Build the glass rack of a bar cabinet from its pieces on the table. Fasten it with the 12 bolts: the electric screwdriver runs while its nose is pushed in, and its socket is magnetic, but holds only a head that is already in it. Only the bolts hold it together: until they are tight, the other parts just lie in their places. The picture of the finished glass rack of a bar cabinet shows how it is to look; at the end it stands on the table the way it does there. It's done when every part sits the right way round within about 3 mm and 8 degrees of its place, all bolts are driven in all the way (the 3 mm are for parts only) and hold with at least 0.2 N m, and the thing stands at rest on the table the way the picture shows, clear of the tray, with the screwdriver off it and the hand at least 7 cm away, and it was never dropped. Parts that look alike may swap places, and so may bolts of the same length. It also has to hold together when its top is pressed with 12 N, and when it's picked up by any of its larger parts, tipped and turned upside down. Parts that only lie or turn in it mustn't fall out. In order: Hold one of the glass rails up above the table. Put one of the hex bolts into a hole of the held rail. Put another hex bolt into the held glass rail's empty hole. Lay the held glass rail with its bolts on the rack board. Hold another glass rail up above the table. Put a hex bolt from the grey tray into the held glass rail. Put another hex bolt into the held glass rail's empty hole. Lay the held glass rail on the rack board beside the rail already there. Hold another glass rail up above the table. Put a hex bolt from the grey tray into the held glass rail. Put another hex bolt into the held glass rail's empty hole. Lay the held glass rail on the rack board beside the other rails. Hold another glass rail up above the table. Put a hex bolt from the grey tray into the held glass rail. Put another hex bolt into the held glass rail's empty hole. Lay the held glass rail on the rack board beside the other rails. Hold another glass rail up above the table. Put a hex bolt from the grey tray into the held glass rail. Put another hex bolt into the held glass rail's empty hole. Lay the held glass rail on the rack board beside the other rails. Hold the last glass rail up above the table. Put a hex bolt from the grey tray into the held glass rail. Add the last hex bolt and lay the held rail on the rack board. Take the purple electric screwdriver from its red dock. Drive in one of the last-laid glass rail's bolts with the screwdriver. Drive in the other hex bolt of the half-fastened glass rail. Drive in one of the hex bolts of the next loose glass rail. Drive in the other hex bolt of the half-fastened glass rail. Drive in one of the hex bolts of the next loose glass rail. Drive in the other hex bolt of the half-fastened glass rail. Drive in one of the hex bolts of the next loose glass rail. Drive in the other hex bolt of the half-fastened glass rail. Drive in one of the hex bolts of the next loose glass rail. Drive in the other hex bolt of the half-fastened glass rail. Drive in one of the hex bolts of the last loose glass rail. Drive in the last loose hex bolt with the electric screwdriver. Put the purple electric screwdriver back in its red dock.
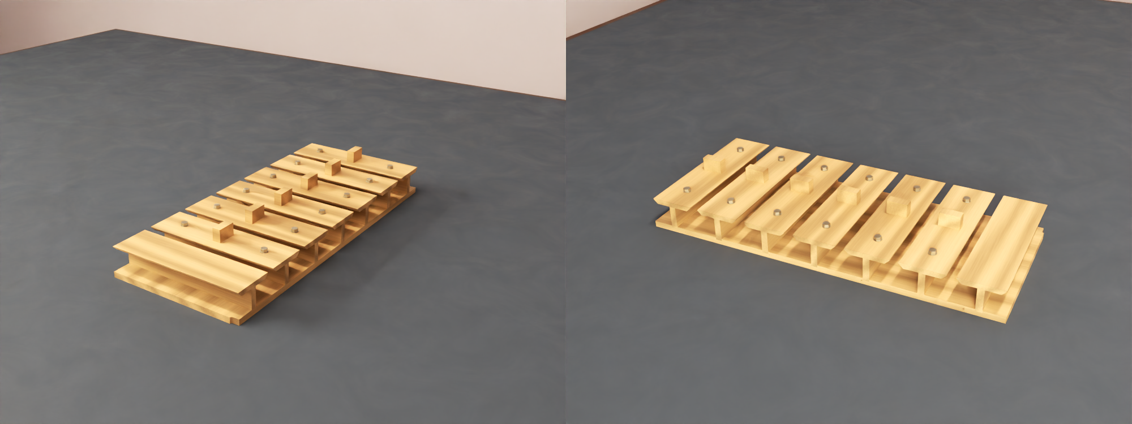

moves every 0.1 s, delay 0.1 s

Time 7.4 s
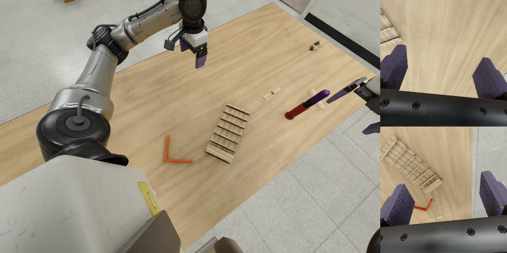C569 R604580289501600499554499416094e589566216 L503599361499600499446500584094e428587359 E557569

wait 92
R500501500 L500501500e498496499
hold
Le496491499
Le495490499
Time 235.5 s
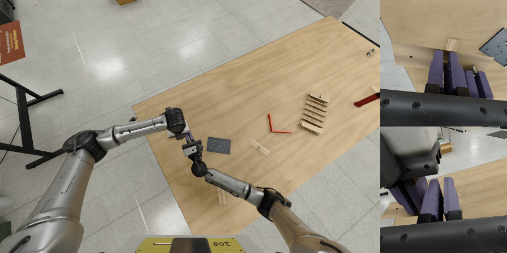C568 R498657308471492595596502529006e583654226 L488664306501600500597499525006e410618280 E500569

hold
hold
hold
hold
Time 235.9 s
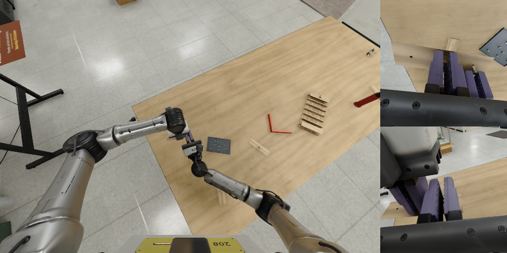C568 R498658308471492595596502529006e583655225 L488665306501600500597499525006e410618280 E500569

hold
hold
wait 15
R500501500
R500502500
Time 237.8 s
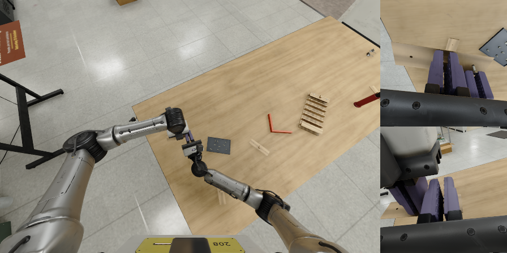C568 R498658308471492595596503529006e583655225 L488665306501600500597499525006e410618280 E500569

R500503500
hold
R500501500
hold
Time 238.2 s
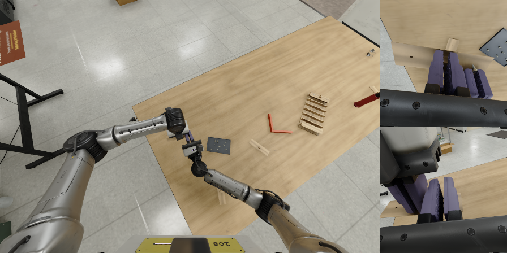C568 R498659308471492595596503529006e583655225 L488665306501600500597499525006e410618280 E500569

hold
hold
Re495503490
hold
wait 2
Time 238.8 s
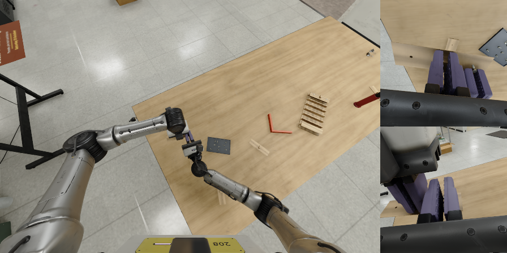C568 R498659308471492595596503530006e581656222 L488665305501600500597500525006e410618279 E500569

hold
hold
hold
hold
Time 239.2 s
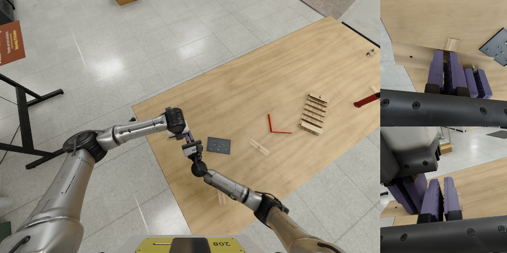C568 R498659308471492595596503529006e581656222 L488665306501600500597499525006e410618279 E500569

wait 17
R500501500
R500503500500500500505
hold
hold
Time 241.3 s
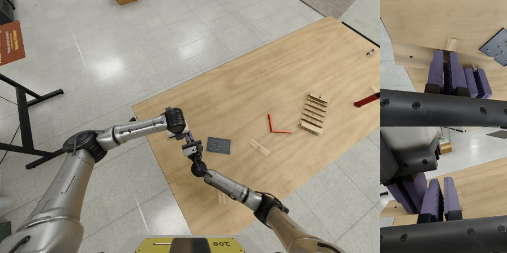C568 R498659308471492595596502529006e581656222 L488665306501600500597499525006e410618280 E500569

hold
R500500499
R501500496
R502500493
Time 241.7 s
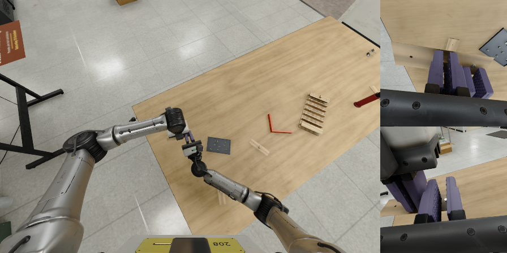C568 R498659308471492595596503529011e582656222 L488665306501600500597500525006e410618280 E500569

R505500487 L500500500500496500500
R507500481499500499500 L500500500500490500500
R511505480496499494500 L500500500500480500500
R516511484492499488503 L500500500500471500500
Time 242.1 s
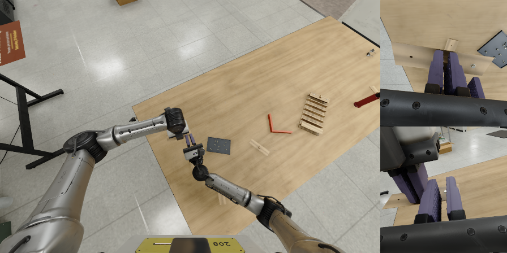C568 R500659302471493595596502530011e586655216 L488665306501600500594500535006e410619279 E500569

R522518493486497481500e527492498 L501500500500467500500
R525526500481495475500 L500500499500467500500
R528530506478491471500e539479535 L500500500500474500500
R528533508476487470503 L499500501500482500500
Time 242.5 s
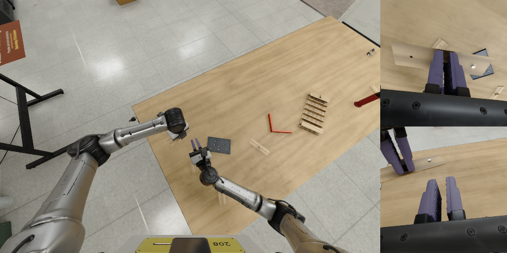C568 R510668300468524592591481537014e599650222 L488664306500600500568500573006e411624276 E500569

R530535508474483469496 L500500501500490500500
R531536505473479469500
R533536503472475472500 L500500500500499500500
R534535503472473475506
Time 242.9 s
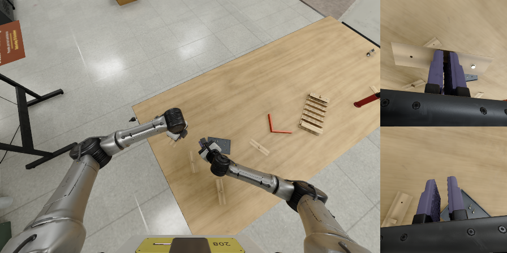C568 R522683302467568565564465569014e613634244 L488665306500600500558500581006e411624275 E500569

R533533504473472480500
R531532503474472484500
R527528503477475488500
R520524504482481493500
